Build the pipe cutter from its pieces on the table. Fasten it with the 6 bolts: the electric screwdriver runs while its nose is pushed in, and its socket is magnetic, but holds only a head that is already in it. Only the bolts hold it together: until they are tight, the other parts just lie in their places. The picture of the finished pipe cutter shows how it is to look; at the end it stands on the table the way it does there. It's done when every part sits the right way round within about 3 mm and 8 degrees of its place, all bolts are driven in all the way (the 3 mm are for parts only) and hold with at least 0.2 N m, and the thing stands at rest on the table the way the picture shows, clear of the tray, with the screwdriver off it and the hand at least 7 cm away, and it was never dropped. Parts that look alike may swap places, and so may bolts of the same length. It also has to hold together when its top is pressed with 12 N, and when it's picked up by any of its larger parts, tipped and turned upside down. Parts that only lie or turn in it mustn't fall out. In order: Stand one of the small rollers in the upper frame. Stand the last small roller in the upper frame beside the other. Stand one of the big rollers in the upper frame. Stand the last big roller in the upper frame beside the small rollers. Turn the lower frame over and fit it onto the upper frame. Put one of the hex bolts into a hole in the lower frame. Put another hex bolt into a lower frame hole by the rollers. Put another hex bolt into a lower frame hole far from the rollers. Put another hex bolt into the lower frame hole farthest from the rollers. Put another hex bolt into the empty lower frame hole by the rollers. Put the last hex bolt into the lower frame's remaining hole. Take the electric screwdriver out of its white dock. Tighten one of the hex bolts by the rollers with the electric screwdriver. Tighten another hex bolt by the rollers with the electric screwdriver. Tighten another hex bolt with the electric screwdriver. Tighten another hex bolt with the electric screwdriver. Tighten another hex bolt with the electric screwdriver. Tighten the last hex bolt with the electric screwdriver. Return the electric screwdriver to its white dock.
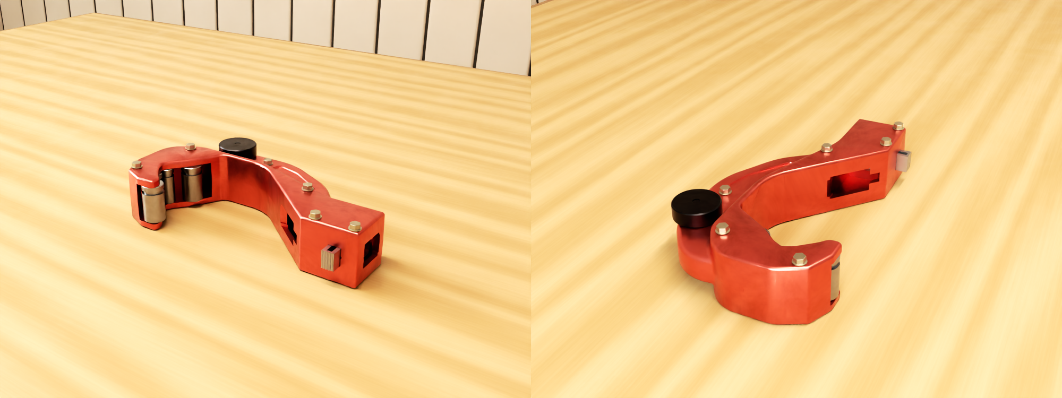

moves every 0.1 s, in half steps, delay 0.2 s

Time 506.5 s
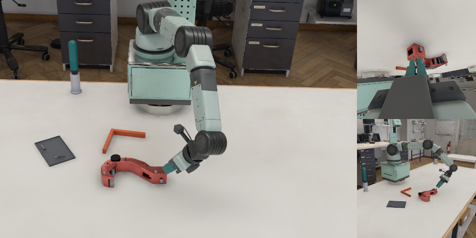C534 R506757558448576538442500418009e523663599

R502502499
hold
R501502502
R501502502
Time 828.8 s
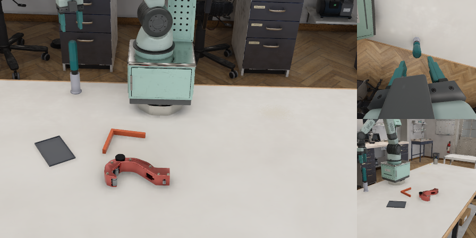C534 R407702699501600499412500452058e465590681

hold
hold
hold
hold
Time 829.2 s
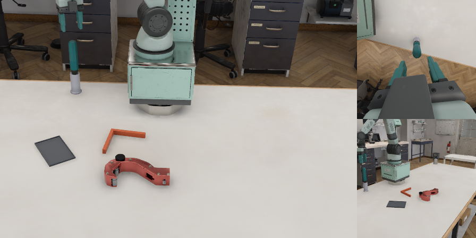C534 R407702699501600499412500452058e465590681

done
